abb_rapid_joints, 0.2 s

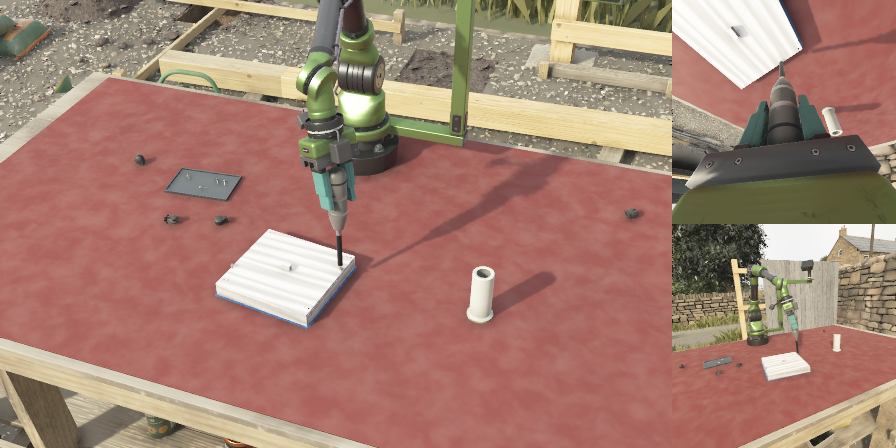R joints 0 15 11 100 -7 62 -72, 430 112 191, 17 22 -96, -86 50 -4, 40. Camera 1655 613 1116, -74 -31 -60, -37 93 -2
MoveAbsJ [0.0,15.4,10.9,100.2,-7.0,62.5,-72.0], vmax, fine, tool0;
g_MoveTo 39.9;

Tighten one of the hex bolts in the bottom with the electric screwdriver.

MoveAbsJ [-0.1,15.6,11.0,100.3,-6.9,62.1,-71.8], vmax, fine, tool0;
g_MoveTo 29.9;
